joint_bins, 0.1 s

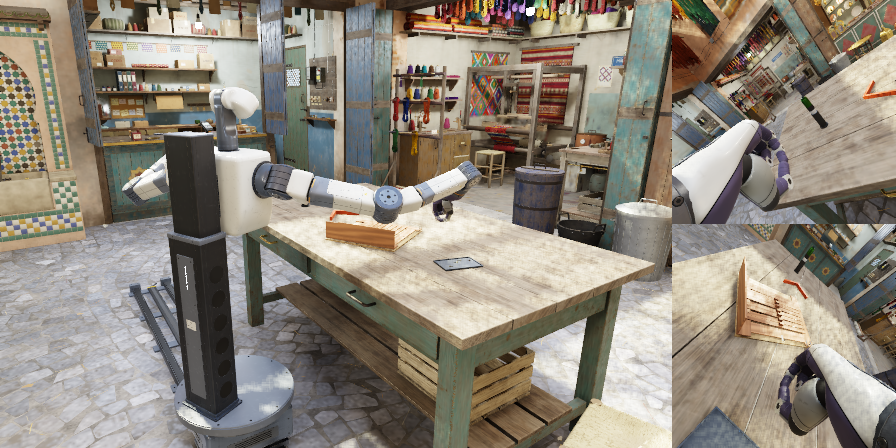R joints 59 62 -22 45 88 -104 -82, 518 -599 133, 0 0 -100, 49 87 0, 0, tips 17 40 106, 19 50 108, 7 44 65, -10 42 58, -22 41 52. L joints -19 68 49 118 80 -62 2, 480 461 252, 42 -7 -91, -89 16 -42, 0, tips 18 -40 106, 20 -51 108, 7 -44 64, -10 -42 57, -21 -41 52. Torso joints 580. Base. Camera -1059 -1186 609, 80 53 -28, 56 -83 -1

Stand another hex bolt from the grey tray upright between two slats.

118 132 133 133 132 135 135 0 128 126 129 127 130 129 128 128 128 128 128 129 128 128 129 128 128 128 128 128 128 128 0 128 128 128 128 128 128 128 128 128 128 128 128 128 128 128 128 128 128 128
